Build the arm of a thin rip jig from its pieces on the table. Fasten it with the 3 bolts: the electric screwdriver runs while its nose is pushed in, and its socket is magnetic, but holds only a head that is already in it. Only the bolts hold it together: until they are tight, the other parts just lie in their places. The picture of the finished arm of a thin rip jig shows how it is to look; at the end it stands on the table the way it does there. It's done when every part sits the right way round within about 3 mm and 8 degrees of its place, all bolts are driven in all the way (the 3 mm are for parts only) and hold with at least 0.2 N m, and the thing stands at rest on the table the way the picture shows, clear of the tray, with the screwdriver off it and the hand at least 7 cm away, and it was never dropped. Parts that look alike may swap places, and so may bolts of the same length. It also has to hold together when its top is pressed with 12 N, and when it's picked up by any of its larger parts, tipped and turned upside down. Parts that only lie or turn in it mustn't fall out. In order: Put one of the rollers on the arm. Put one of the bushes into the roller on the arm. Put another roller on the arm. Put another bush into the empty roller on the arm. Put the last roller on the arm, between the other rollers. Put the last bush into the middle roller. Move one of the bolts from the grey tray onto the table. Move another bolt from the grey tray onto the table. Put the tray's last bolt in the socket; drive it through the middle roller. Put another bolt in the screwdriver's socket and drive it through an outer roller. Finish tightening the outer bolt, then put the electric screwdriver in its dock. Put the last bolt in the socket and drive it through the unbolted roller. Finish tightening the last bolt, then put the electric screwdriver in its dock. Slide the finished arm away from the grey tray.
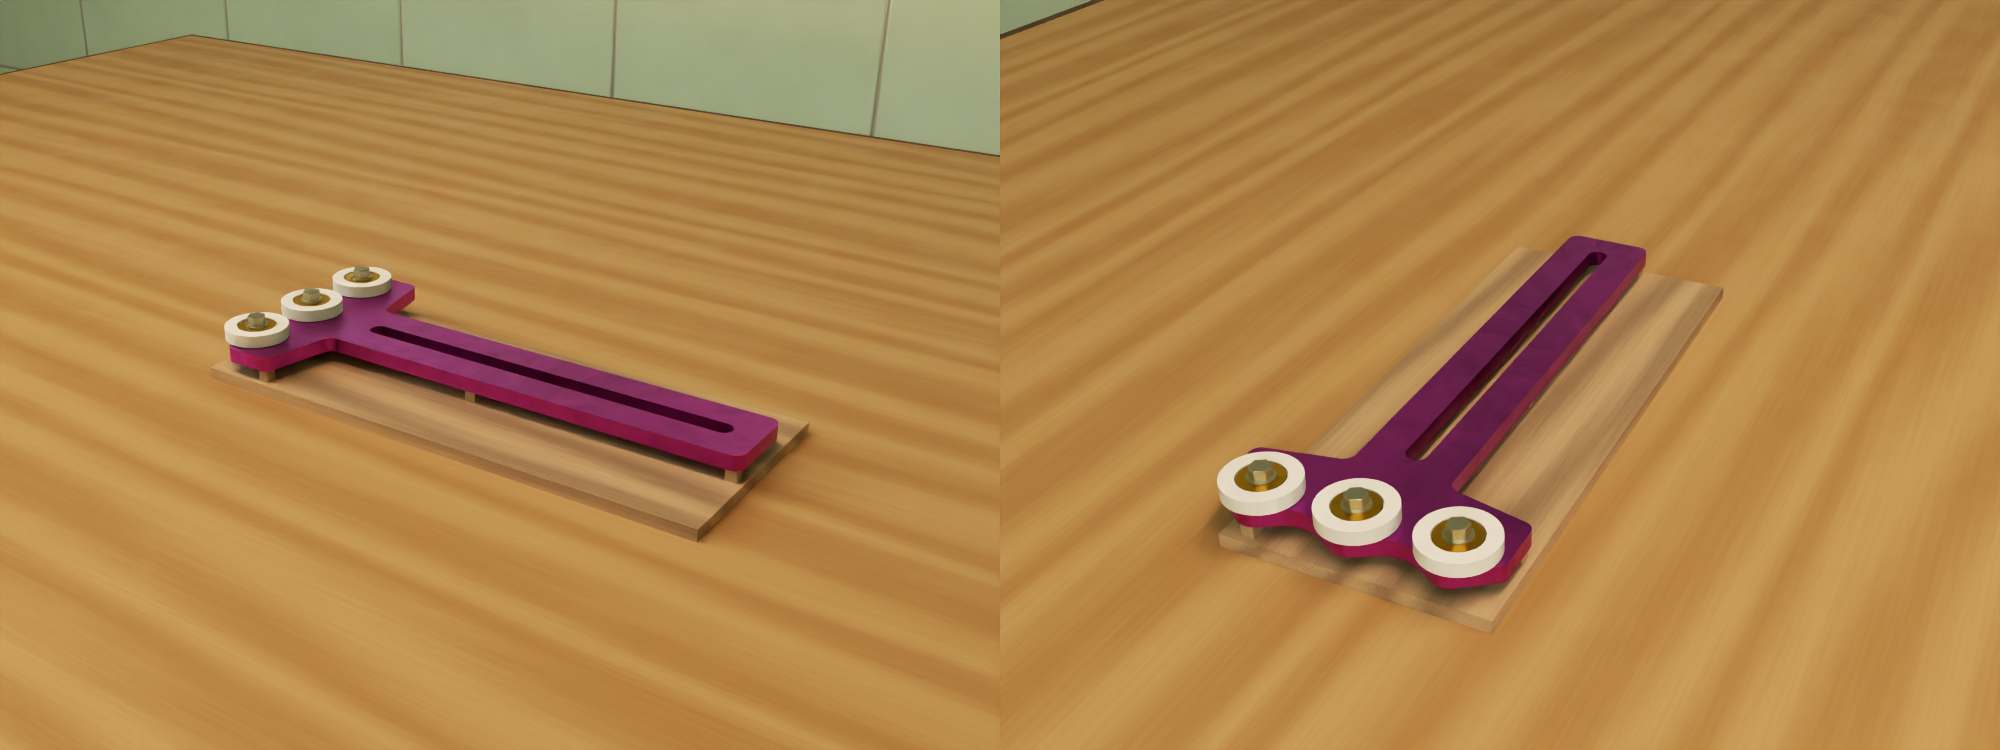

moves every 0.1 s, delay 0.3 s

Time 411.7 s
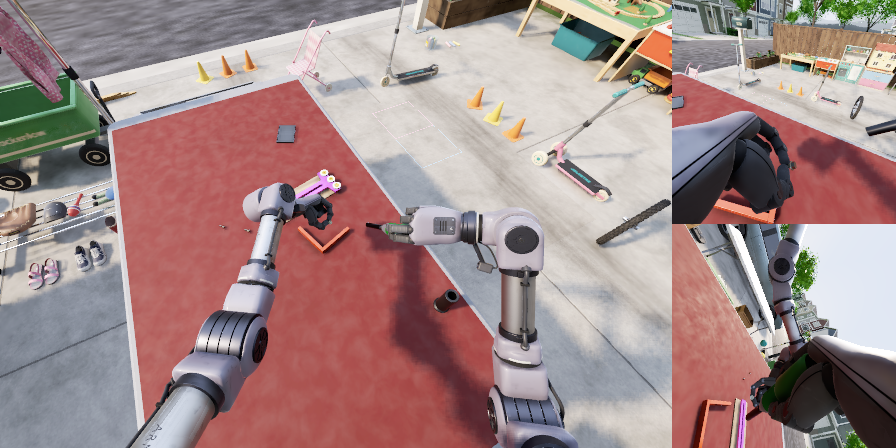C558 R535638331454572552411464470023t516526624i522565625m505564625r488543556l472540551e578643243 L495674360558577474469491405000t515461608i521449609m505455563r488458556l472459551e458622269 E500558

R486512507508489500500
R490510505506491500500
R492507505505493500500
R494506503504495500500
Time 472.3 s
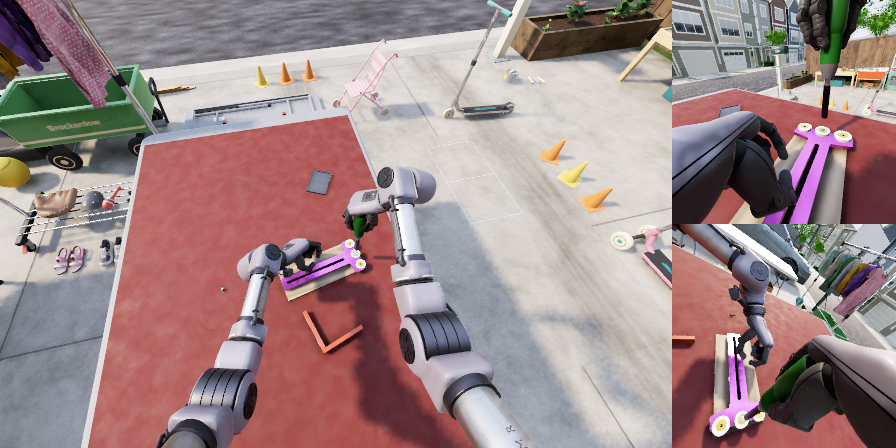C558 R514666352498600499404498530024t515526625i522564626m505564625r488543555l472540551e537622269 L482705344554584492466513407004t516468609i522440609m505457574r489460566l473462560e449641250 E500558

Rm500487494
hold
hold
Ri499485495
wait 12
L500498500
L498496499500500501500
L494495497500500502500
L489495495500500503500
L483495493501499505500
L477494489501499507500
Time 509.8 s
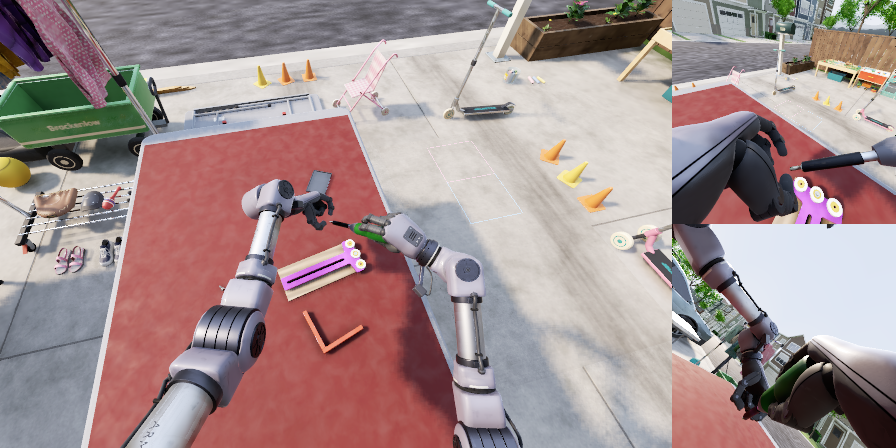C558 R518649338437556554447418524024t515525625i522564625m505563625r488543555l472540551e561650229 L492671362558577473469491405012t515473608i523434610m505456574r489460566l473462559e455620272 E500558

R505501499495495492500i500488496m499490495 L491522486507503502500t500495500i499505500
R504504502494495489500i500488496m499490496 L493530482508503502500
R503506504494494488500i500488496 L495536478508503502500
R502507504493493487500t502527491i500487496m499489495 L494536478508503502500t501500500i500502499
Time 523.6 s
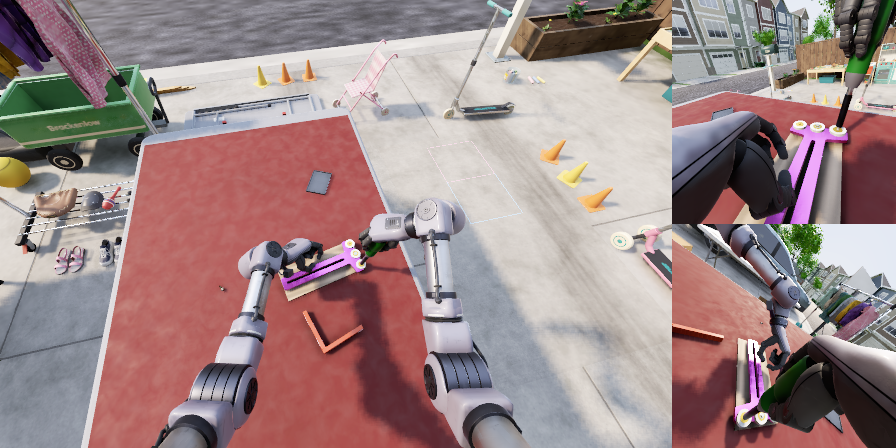C558 R524673339481598508403480514024t515525625i522564625m505564625r488543555l472540551e549636256 L483706343550586490459513410005t515468608i522439610m505456574r489460566l473462560e449640252 E500558

Ri500487496
Ri500487496m499487494
Rt503528491i500487496
R501499501i500487496
R501499500i500487496
R502499500i500487496
Ri500487496
R501499500i500487496
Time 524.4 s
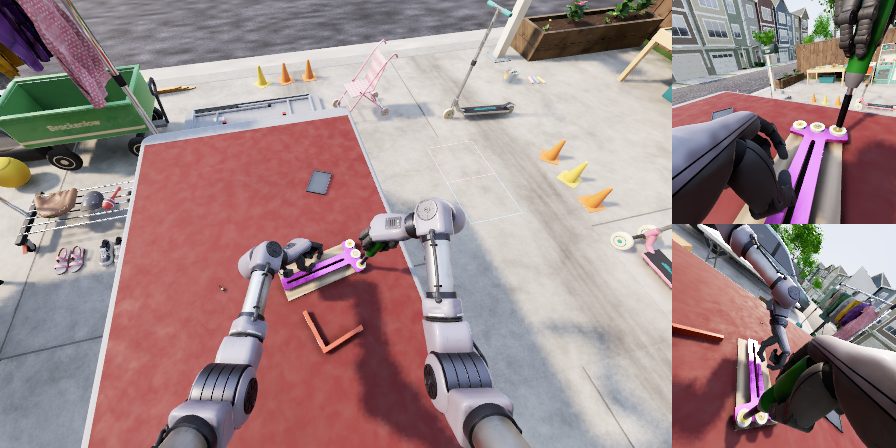C558 R525673339482598508403481514024t515525625i522564625m505564625r488543555l472540551e549636256 L483706343550586490459513410005t515468608i522439610m505456574r489460566l473462560e449640252 E500558

R500499500500500499500t504528491i500487496
Ri500487496
R498499501499500499500i500487496
R497499502499500498500i500487496
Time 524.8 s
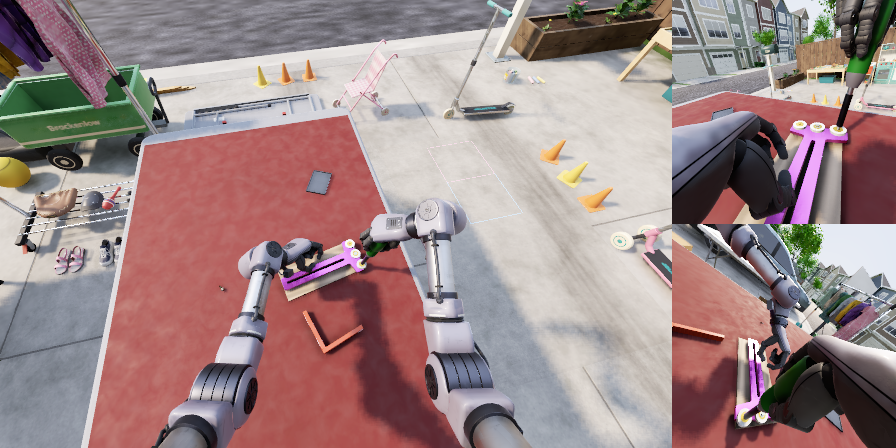C558 R525673339482598508403481514024t515526625i522564625m505564625r488543555l472540551e550637256 L483706343550586490459513410005t515468608i522439610m505456574r489460566l473462560e449640252 E500558

R496499503499500497500i500487496
R496499503498500497500i500486496
R496499503498500497500t502528491i500486496m499487495
R496499502498500497500i500486496m499487495
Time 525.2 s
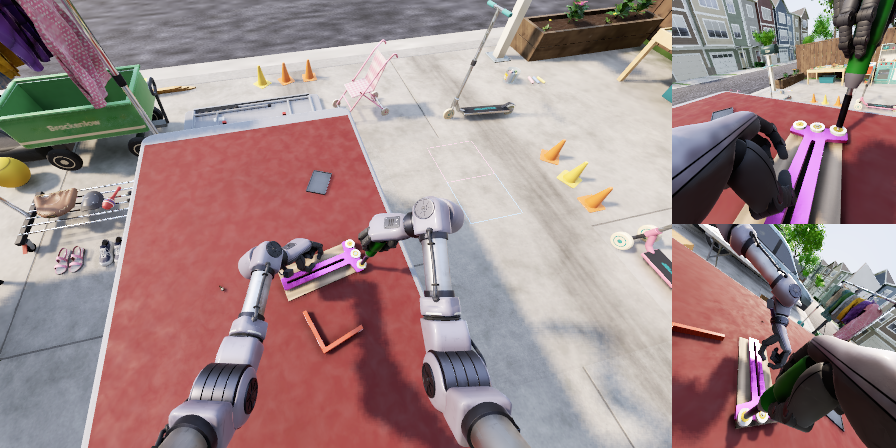C558 R524673340484598507402483514024t516526625i522565626m505564625r488543555l472540551e548636257 L483706343550586490459513410005t515468608i522439610m505456574r489460566l473462560e449640252 E500558

R496499502498500497500t502527491i500486496
R496499503499500497500i500487495
R496500503499500497500t503526492i500487496m499488495
R496500503498500497500i500487496m499488495
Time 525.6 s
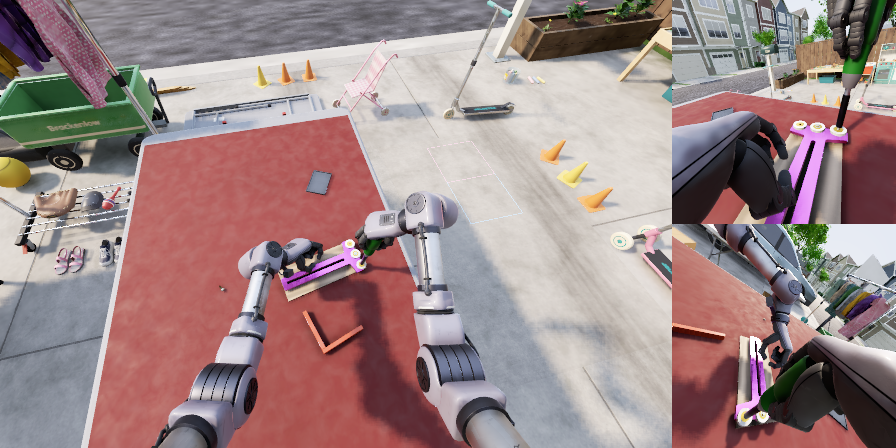C558 R522673341488599504402488515024t515526625i522565626m505564625r488543555l472540551e546634259 L483706343550586490459513410005t515468608i522439610m505456574r489460566l473462560e449640252 E500558

R496500503498500497500t503527491i500487496m499487494
R495500502499500497500i500486496
R495500502499500497500i500486496
R496500502498500497500t503528491i500486496
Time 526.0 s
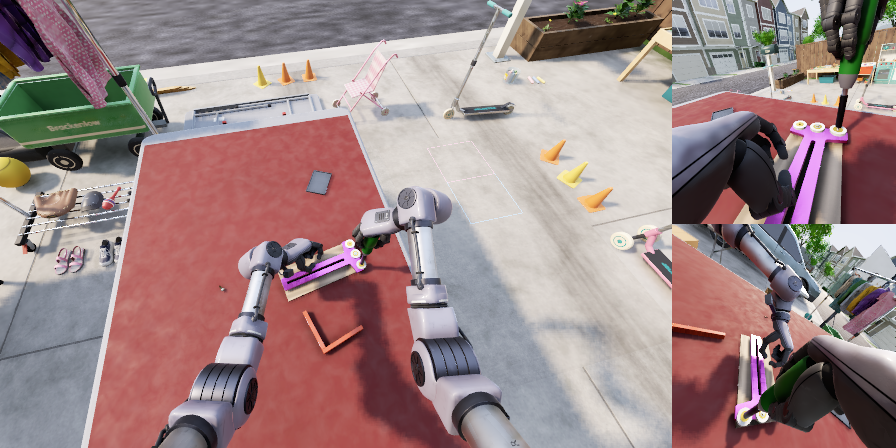C558 R521673342492600502401492515024t515526625i522565626m505564625r488543555l472540551e543631261 L483706343550586490459513410005t515468608i522439610m505456574r489460566l473462560e449640252 E500558

R497500502i500486496
R498500502499500498500i500486496
Rt502527491i500486496
R499500500i500486496
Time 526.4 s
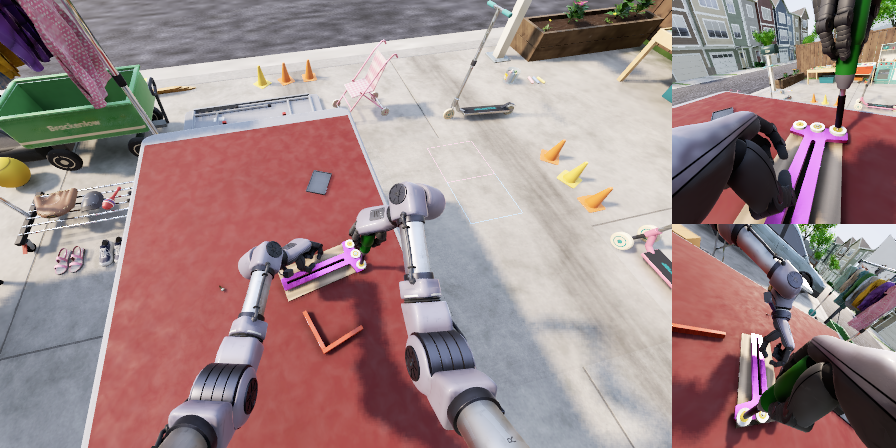C558 R519673343496600499401497515024t515526625i522565626m505564625r488543555l472540551e540629263 L483706344550586490459513410005t515468608i522439610m505456574r489460566l473462560e450640252 E500558

Ri500487496
Rt502526491i500487496m499488495
Ri500487496m499488495
Ri500487496m499488495
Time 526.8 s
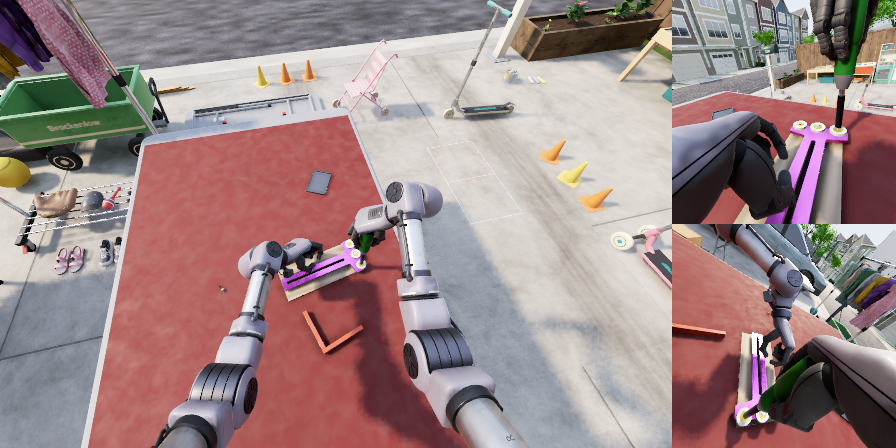C558 R519673343498600499401498515024t515526625i522565626m505564625r488543555l472540551e540628264 L483706343550586490459513410005t515468608i522439610m505456574r489460566l473462560e449640252 E500558

Ri500487496m499488495
Ri500487496m499488495
Ri500487496m499488495
Ri500487496m499488495
Ri500487496m499488495
Ri500487496m499488495
Ri500487496m499488495
Ri500487496m499488495
Ri500487496m499488495
Ri500487496m499488495
Ri500487496m499488495
Ri500487496m499488495
Ri500487496m499488495
Ri500487496m499488495
Ri500487496m499488495
Ri500487496m499488495
Ri500487496m499488495
Ri500487496m499488495
Ri500487496m499488495
Ri500487496m499488495
Ri500487496m499488495
Ri500487496m499488495
Ri500487496m499488495
Rt503526492i500487496m499488495
Ri500487496m499488495
Ri500487496m499488495
Ri500487496m499488495
Ri500487496m499488495
Ri500487496m499488495
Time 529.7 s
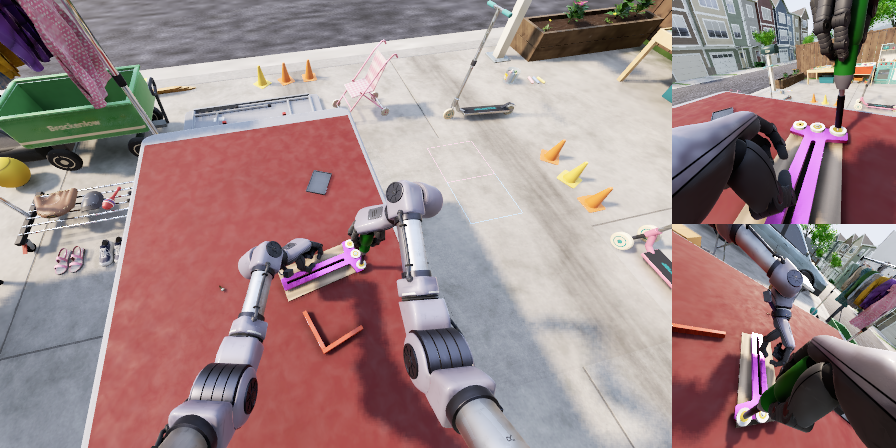C558 R519673343498600499401498515024t515526625i522565626m505564625r488543555l472540551e540628264 L483706343550586490459513410005t515468608i522439610m505456574r489460566l473462560e449640252 E500558

Ri500487496m499488495
Ri500487496m499488495
Ri500487496m499488495
Ri500487496m499488495
Ri500487496m499488495
Ri500487496m499488495
Ri500487496m499488495
Ri500487496m499488495
Ri500487496m499488495
Ri500487496m499488495
Ri500487496m499488495
Ri500487496m499488495
Ri500487496m499488495
Ri500487496m499488495
Ri500487496m499488495
Ri500487496m499488495
Rt503529490i500485495m499487494
R500502500t503532488i499484494m500485493
R500504500t503533487i499483494
R500504500i499484494
R500504499
R500504499
R500504499t504532488i499483495
R500504499i499483495
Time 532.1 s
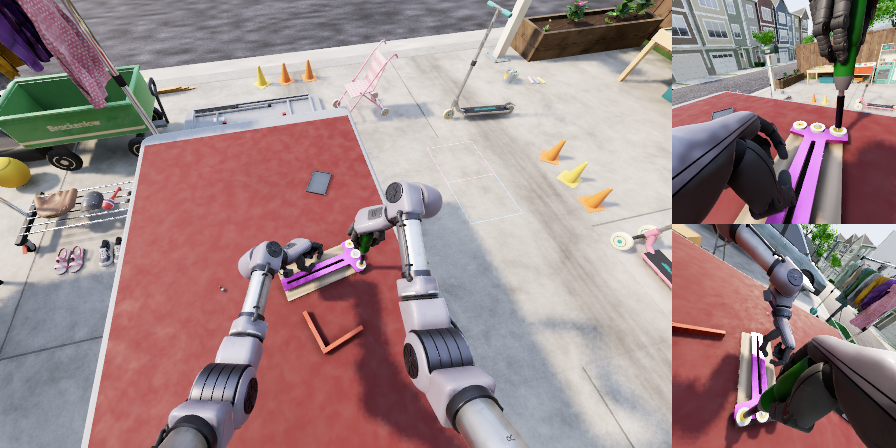C558 R519673344498600499401498515023t515526624i522564625m505564625r488543555l472540551e540628264 L483706344550586490459513410005t515468608i522439610m505456574r489460566l473462560e449640252 E500558

R500505498i499483495
Ri499483494
Ri499483494
R500505499i499483494
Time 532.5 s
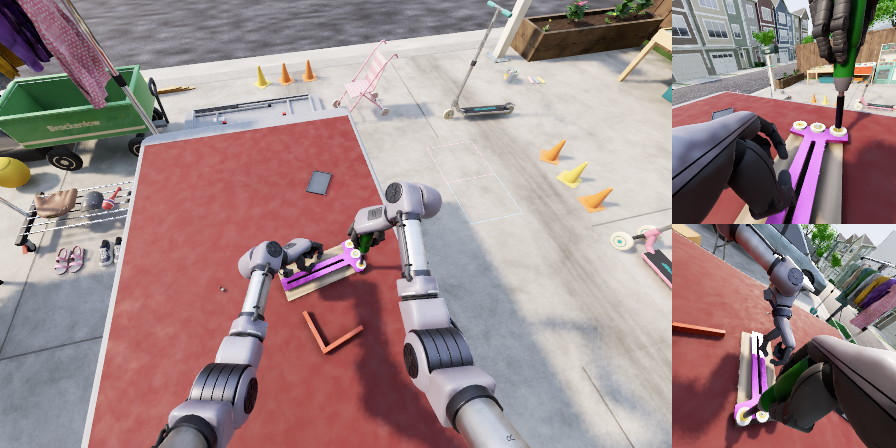C558 R519674344498600499401498515023t515526624i522565626m505564625r488543555l472540551e540628264 L483706344550586490459513410005t515468608i522439610m505456574r489460566l473462560e449640252 E500558

hold
hold
hold
R500505498
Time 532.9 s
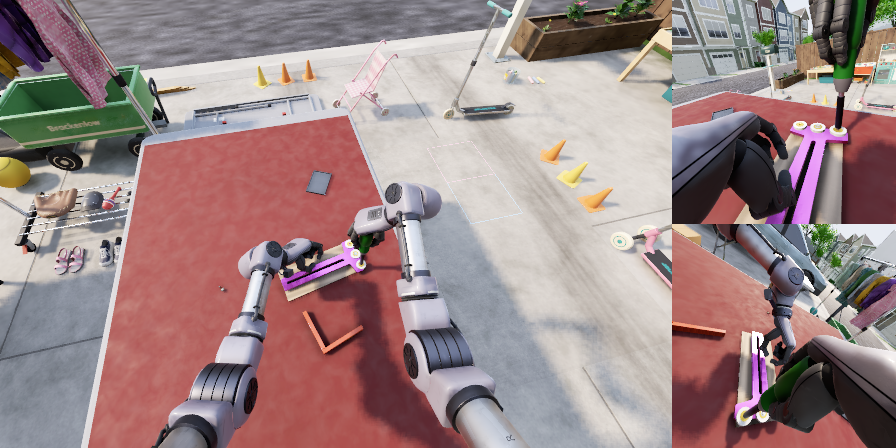C558 R518674344498600499401498515023t515526624i522564625m505564625r488543555l472540551e540628264 L483706344550586490459513410005t515468608i522439610m505456574r489460566l473462560e449640252 E500558

hold
R500505499
R501505499
hold
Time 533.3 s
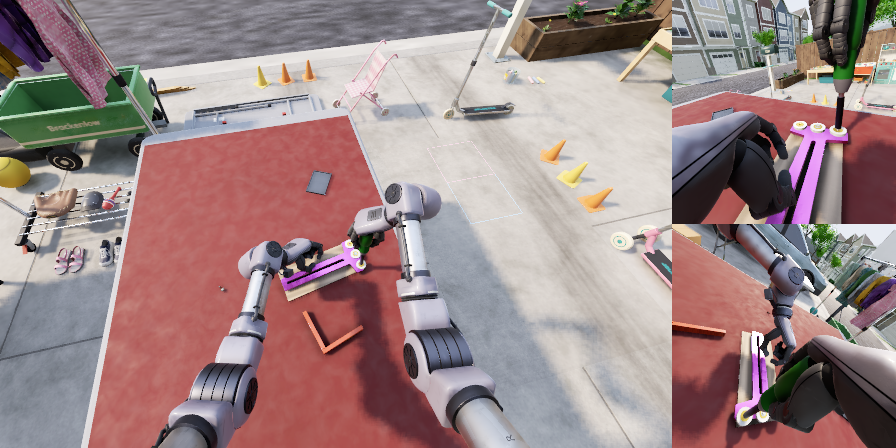C558 R518674343498600499401498515023t515526624i522564625m505564625r488543555l472540551e540628264 L483706344550586490459513410005t515468608i522439610m505456574r489460566l473462560e449640252 E500558

R500505498
hold
R500505498
hold
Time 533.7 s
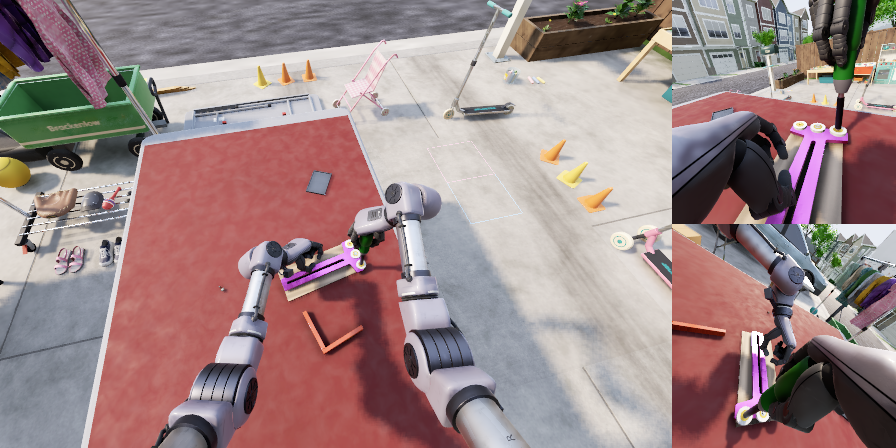C558 R519675344498600499401498515023t515526624i522564625m505564625r488543555l472540551e540628264 L483706344550586490459513410005t515468608i522439610m505456574r489460566l473462560e449640252 E500558

R501505499
R500506499
hold
R500505498
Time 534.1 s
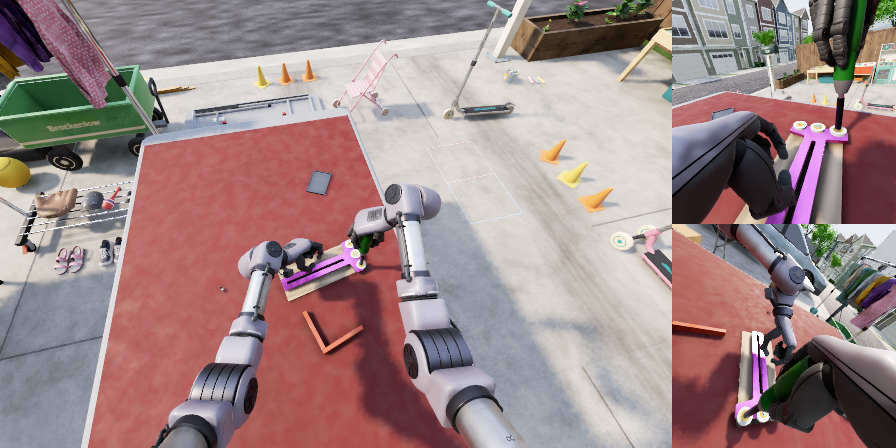C558 R518675343498600499401498515023t515526624i522564625m505564625r488543555l472540551e540628264 L483706344550586490459513410005t515468608i522439610m505456574r489460566l473462560e449640252 E500558

hold
hold
R501505498
hold
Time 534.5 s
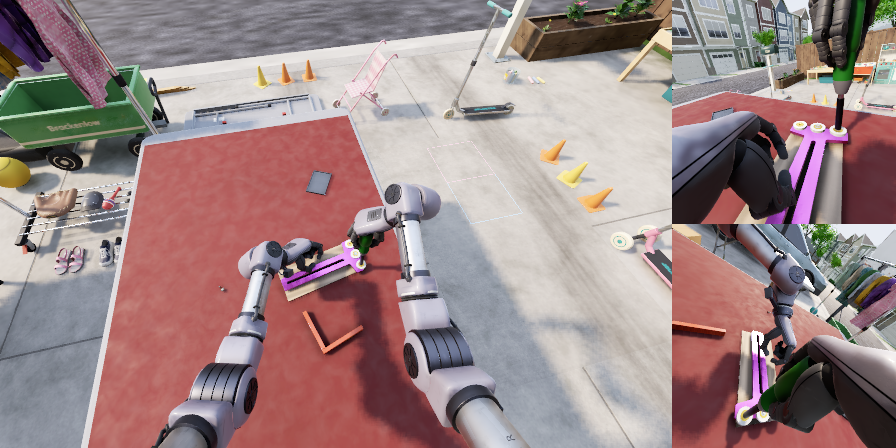C558 R518675344498600499401498515023t515526624i522564625m505564625r488543555l472540551e540628264 L483706344550586490459513410005t515468608i522439610m505456574r489460566l473462560e449640252 E500558

R500505498
R500506499
hold
Ri499483494
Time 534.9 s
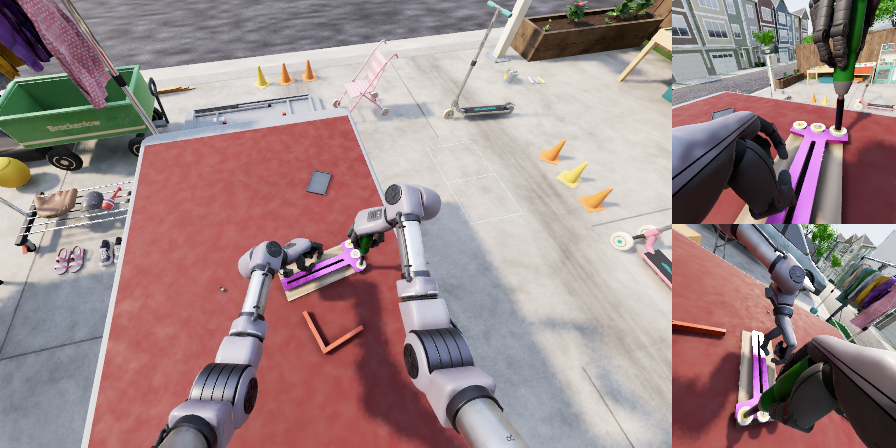C558 R519675343498600499401498515023t515526624i522564625m505564625r488543555l472540551e540628264 L483706344550586490459513410005t515468608i522439610m505456574r489460566l473462560e449640252 E500558

Ri499483494
Ri499483494
Rt506533488i499484495
R501504499500501500500t515532489
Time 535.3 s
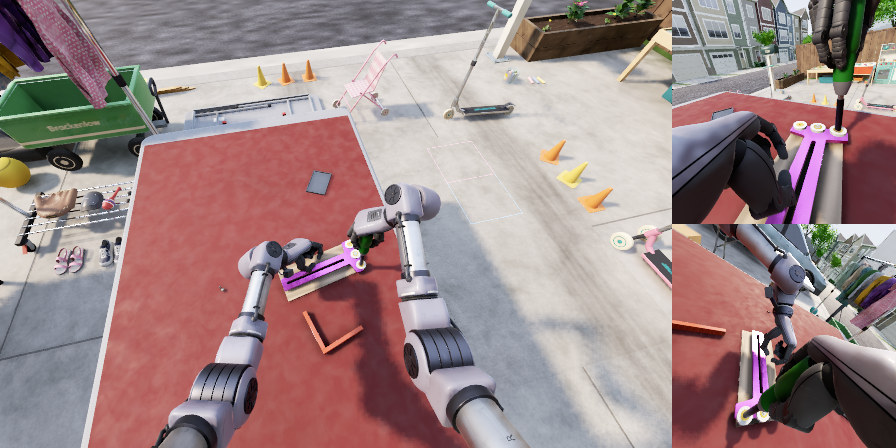C558 R518675344498600499401498515023t515526624i522564625m505564625r488543555l472540551e540628264 L483706344550586490459513410005t515468608i522439610m505456574r489460566l473462560e449640252 E500558

R501504497t506516493i499485495m500493498
R500503499i499488496
Rt501511495m500494499
R500499500t502513494i499487495m500494498
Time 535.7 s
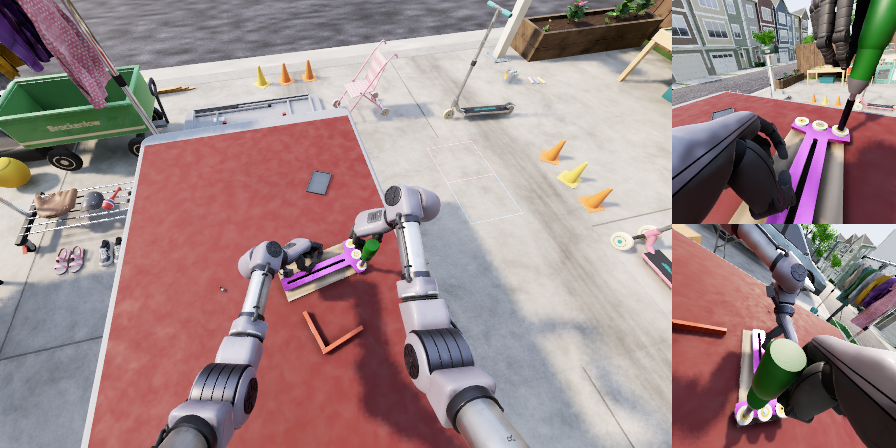C558 R519677343498600499401498515000t517549618i521556623m505552620r488543555l472540551e540628264 L483706343550586490459513410005t515468608i522439610m505456574r489460566l473462560e449640252 E500558

Rt502514494i499486495m500493498
Rt502515493i499485494m500493497
Rm500493497
Rt503516492i499484494m500492496
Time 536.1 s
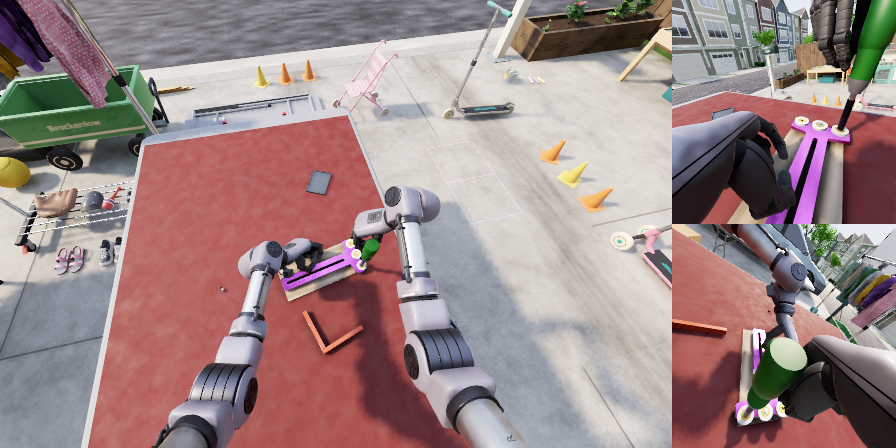C558 R519677343498600499401498515000t516549618i521555624m505549621r488543555l472540551e540628264 L483706343550586490459513410005t515468608i522439610m505456574r489460566l473462560e449640252 E500558

Rt503517492
hold
Rt503518491i499483493m500492496
Rt503519491
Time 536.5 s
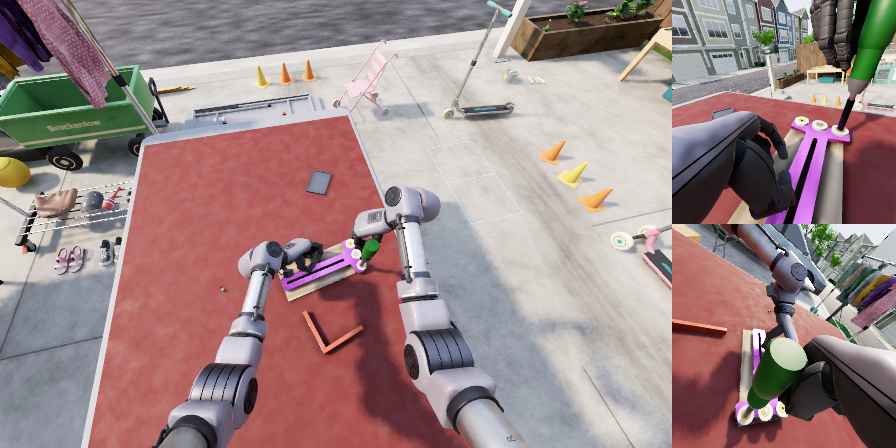C558 R519677343498600499401498515000t516548619i521554625m505548621r488543555l472540551e540628264 L483706343550586490459513410005t515468608i522439610m505456574r489460566l473462560e449640252 E500558

Rt503519490
Ri499482492m500491495
Rt503520490
hold
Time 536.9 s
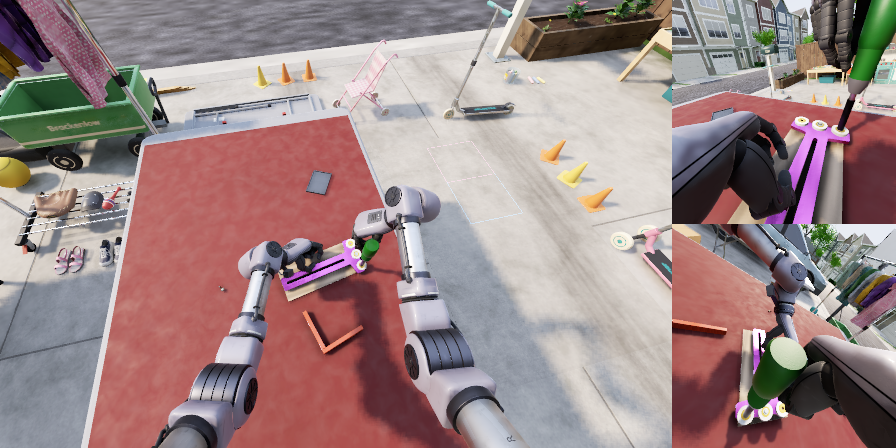C558 R519677343498600499401498515000t516548620i521554626m505547622r488543555l472540551e540628264 L483706343550586490459513410005t515468608i522439610m505456574r489460566l473462560e449640252 E500558

Rm500491495
Rt503520489
Ri498481492m500490495
hold
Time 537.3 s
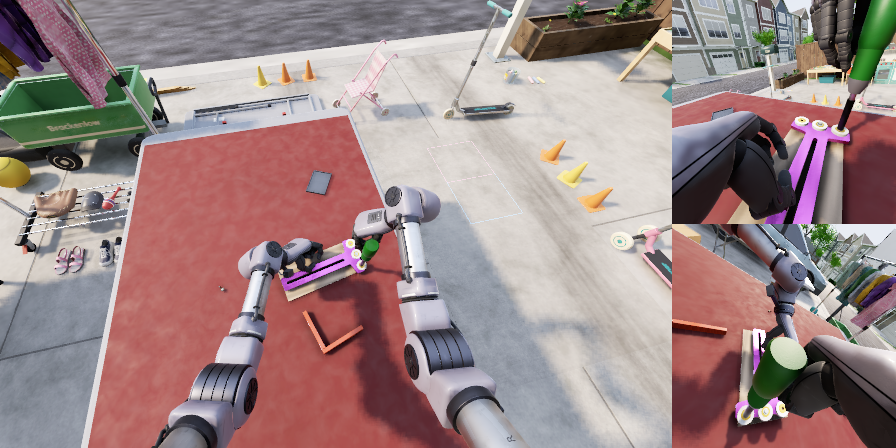C558 R519677343498600499401498515000t515548621i521554626m505547622r488543555l472540551e540628264 L483706343550586490459513410005t515468608i522439610m505456574r489460566l473462560e449640252 E500558

Rt503521489
Rm500490494
Ri498481491
hold
